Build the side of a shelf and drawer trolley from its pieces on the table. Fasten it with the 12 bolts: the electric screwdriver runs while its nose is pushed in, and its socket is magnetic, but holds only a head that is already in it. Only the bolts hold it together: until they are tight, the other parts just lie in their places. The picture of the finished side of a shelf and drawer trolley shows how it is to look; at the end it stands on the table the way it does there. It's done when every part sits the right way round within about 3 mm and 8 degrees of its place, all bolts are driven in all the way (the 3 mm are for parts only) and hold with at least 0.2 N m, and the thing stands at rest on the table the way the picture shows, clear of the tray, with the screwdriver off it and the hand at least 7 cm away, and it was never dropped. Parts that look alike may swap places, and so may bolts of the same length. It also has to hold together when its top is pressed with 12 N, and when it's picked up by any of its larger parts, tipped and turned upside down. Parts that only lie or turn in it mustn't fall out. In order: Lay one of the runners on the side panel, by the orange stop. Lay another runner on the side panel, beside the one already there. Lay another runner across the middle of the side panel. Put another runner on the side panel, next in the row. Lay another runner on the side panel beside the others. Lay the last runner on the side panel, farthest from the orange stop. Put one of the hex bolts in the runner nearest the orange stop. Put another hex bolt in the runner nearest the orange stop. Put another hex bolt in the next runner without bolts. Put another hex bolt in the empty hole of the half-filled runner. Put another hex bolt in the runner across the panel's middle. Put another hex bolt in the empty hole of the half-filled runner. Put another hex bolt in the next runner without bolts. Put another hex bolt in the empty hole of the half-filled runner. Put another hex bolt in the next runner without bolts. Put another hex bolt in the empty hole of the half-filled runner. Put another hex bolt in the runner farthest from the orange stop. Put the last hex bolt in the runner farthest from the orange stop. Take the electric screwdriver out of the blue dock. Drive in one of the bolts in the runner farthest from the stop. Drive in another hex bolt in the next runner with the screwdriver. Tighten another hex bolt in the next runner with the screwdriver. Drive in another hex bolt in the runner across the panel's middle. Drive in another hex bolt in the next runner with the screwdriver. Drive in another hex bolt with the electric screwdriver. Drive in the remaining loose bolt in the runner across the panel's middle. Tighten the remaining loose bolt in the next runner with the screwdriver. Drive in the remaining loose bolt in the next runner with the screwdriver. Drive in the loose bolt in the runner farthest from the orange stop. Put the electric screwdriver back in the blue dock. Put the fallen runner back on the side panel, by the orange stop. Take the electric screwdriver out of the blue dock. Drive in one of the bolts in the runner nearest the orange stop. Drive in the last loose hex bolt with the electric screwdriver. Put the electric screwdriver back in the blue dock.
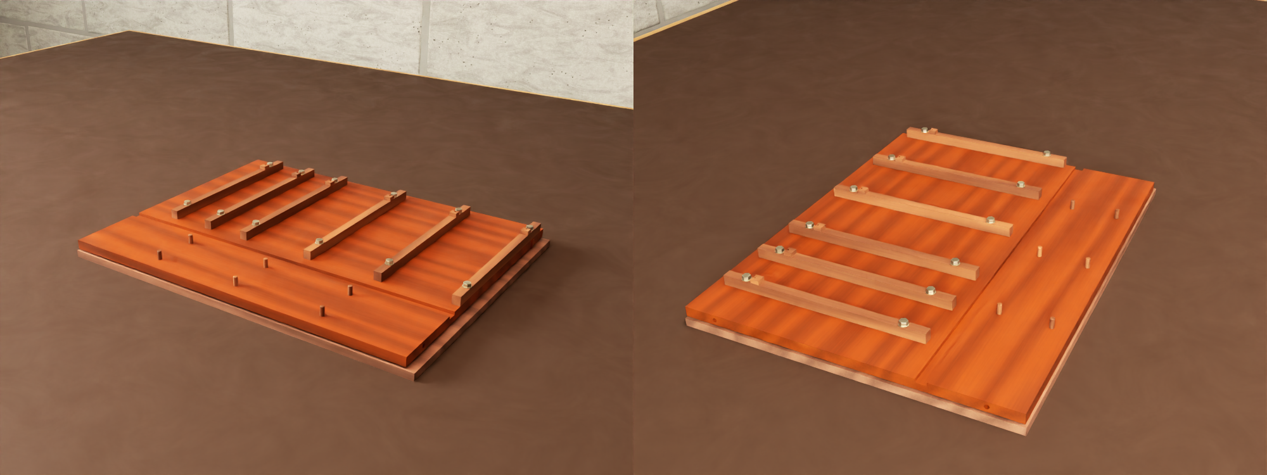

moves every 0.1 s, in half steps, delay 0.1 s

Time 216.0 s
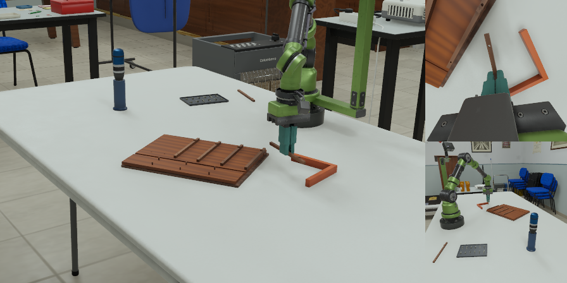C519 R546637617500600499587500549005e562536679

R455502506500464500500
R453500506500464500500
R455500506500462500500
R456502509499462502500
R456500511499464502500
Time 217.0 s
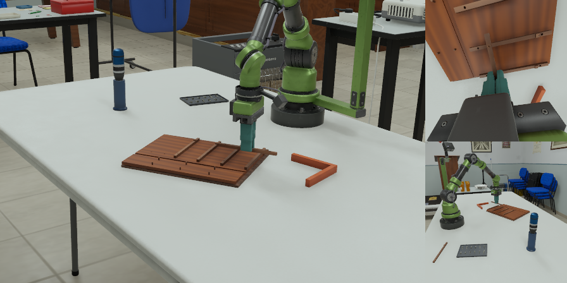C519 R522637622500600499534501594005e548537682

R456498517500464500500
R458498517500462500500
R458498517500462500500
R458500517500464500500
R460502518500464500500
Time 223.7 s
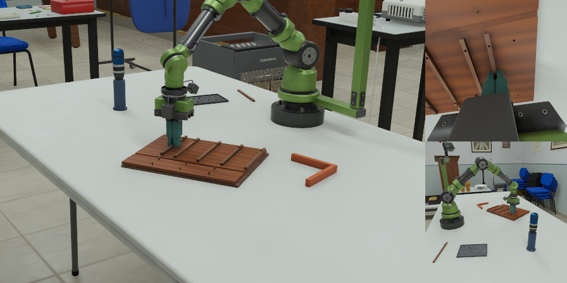C519 R477646650500600500408500539005e520545699

hold
R499502502
hold
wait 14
R501502498
R501502496
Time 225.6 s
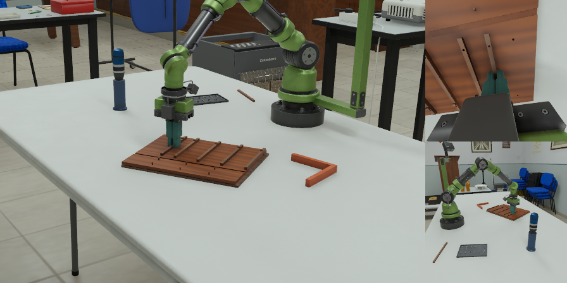C519 R477646650500600500408500539005e520545699

hold
hold
R501502498
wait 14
R501502498500500500514
R501502498500500500510
hold
hold
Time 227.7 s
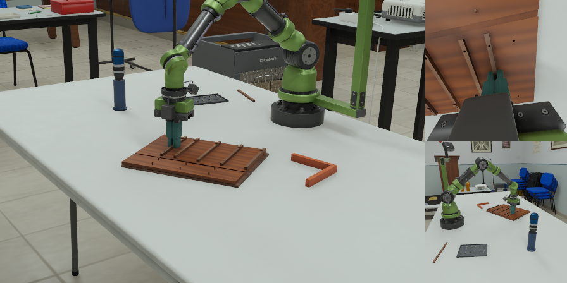C519 R477646650500600500408500539011e520545699

hold
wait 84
R500498500
R500490500
R499480502500500500504
R494466515501504498500
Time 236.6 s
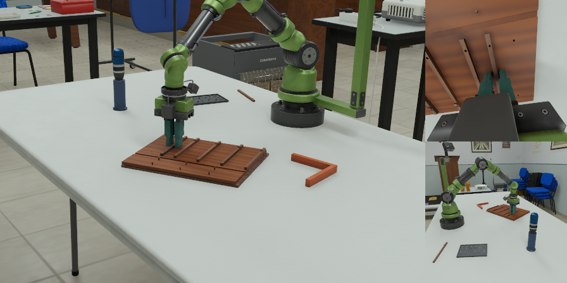C519 R477645650500600500408500539015e520545699

R487452532501510498500
R474458555500520500500
R466476578500528500500
R464490592500532500500
R470498595500532500505
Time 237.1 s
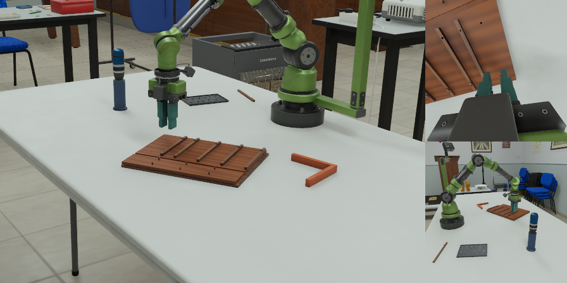C519 R471636664500600500416500554019e522539706

R475502599500534500500
R479506600500534500500
R483504599500534500500
R489502601500534500505
R495498602500534500500
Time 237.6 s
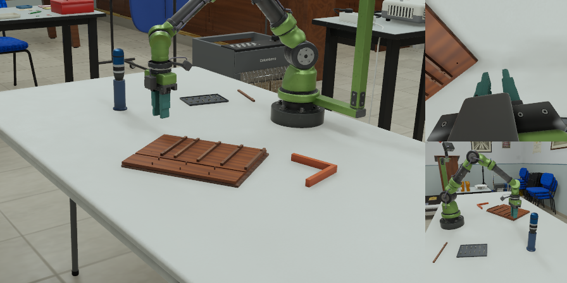C519 R464636691500600500437501578029e523536716

R500496604500536500503
R505496601500536500500
R508500600500536500503
R512500599502536501500e513490537
R519498597502536501500
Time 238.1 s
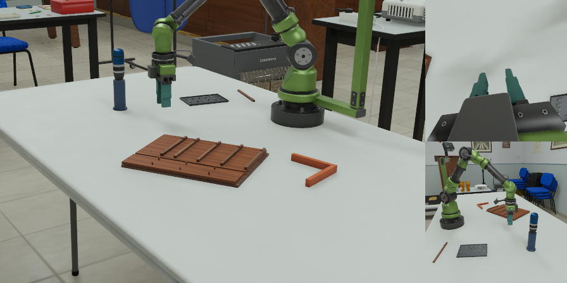C519 R466636721500600499470501595035e528531728

R525496592500536500500
R528496588501536498505
R532496588501536498500
R539498585500536500503
R543500584500534500500
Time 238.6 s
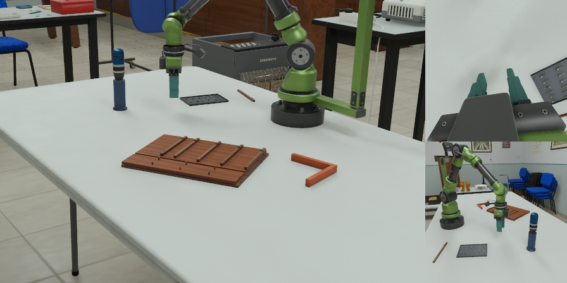C519 R473635744500600499501501600043e532529734

R546502581500534500500
R549504578500536500500
R551504572500536500500
R554504567500536500500e515494506
R556502561500536500505
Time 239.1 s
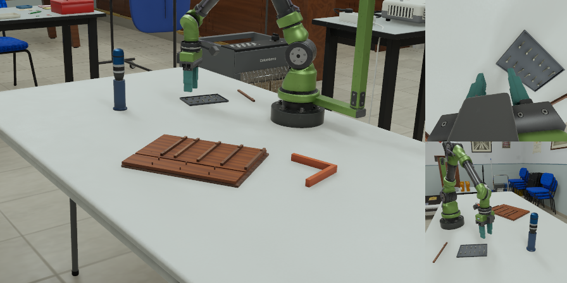C519 R487636767499600499537501593043e539526740

R559502558501536498500e513494499
R561500558501536498500
R562498552500536500497e513494497
R569496550502536501500
R568496546500534500500e515494500
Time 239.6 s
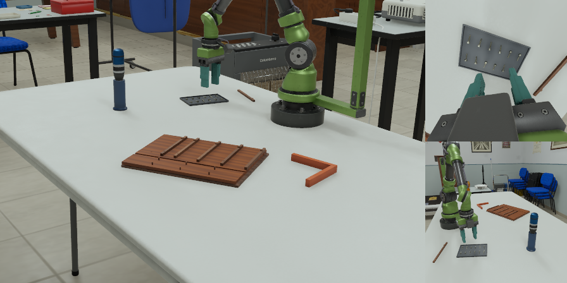C519 R502636781499600499564501577048e542525740

R567496543501536498500
R567496537501536498500
R570498532500536500500e511496499
R570500525500536500500
R567500521501534498500
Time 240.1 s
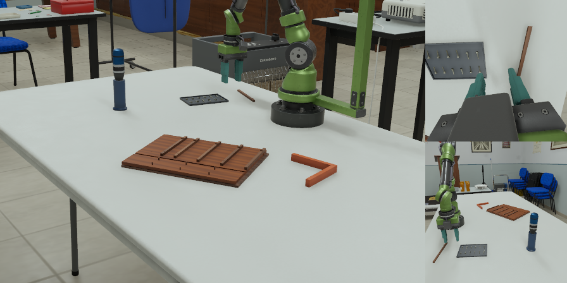C519 R521635791499600499586501551046e546523740

R560498516501528498500e507498498
R549496511500522500500
R528498506500514500500
R510500503
hold
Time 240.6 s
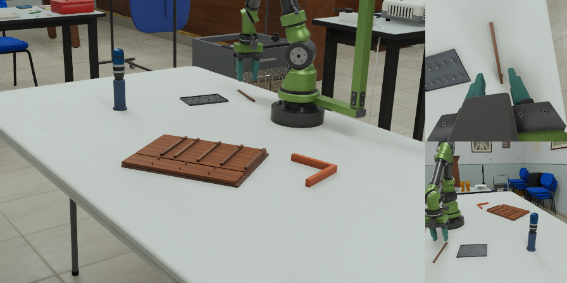C519 R534635795499600500595501532046e549522740

hold
hold
R500500500
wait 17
R499506502500500500484
R500530508
R500552516500500500472e438528529
R499556518e431536531
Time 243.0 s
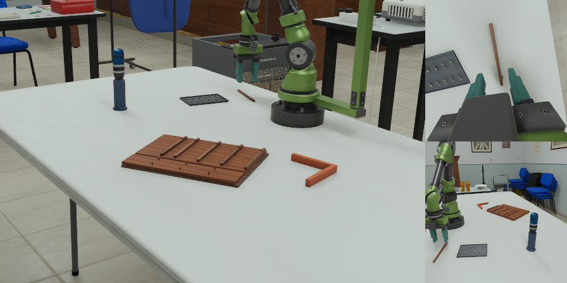C519 R533637795499600500595501532046e546524742

R500550515501500498483
R500540506e464526519
R498526499
R500512500
R500504500
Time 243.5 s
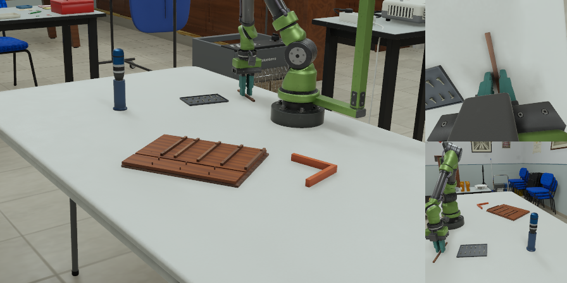C519 R533650798500600500595500532016e533532749

hold
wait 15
R500500500500500500484
hold
hold
hold
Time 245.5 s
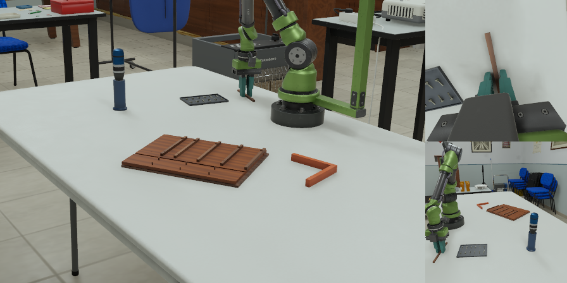C519 R533650798500600500595500532007e532532749

hold
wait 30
R496486499
R485454494502494499500
R469436485504486495500
R447450475503476490500
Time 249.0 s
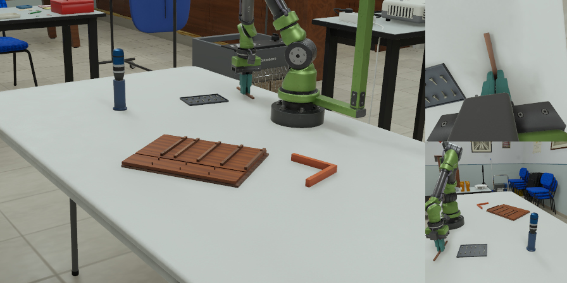C519 R532645798500600501594500534006e534529745

R431472464503470488500
R423486454505466489500e481504447
R425494450507464489500
R428500447507464489500
R430502444507466489500
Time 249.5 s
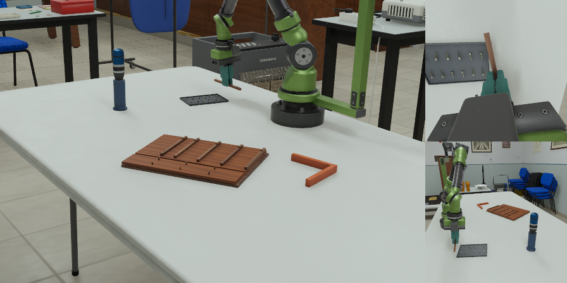C519 R514638787509599507581489558006e533528730

R431502442508466492500
R433500440510464492500
R440500432510464492500
R444500424510466492500
R449500422510466494500
